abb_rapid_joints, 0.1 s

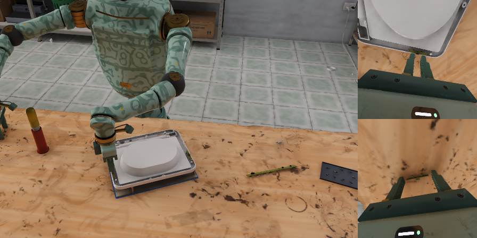R joints 89 49 -106 68 114 -76 -82, 557 -395 15, 0 0 -100, 83 56 0, 70. L joints 81 22 -73 57 104 -108 18, 625 197 86, 0 0 -100, 76 64 0, 16. Torso joints 280. Base. Camera 1327 737 937, -74 -30 -60, -37 93 0
T_ROB_R: MoveAbsJ [88.7,48.5,-106.2,67.9,114.0,-76.4,-82.5], vmax, fine, tool0;
T_ROB_R: g_MoveTo 69.8;
T_ROB_L: MoveAbsJ [81.0,21.8,-72.5,57.5,104.4,-108.0,17.8], vmax, fine, tool0;
T_ROB_L: g_MoveTo 16.2;
Set_torso [279.6];
Set_base [0.0,0.0,0.0];

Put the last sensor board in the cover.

T_ROB_R: MoveAbsJ [88.6,48.3,-106.1,67.6,114.1,-76.4,-82.6], vmax, fine, tool0;
T_ROB_R: g_MoveTo 65.6;
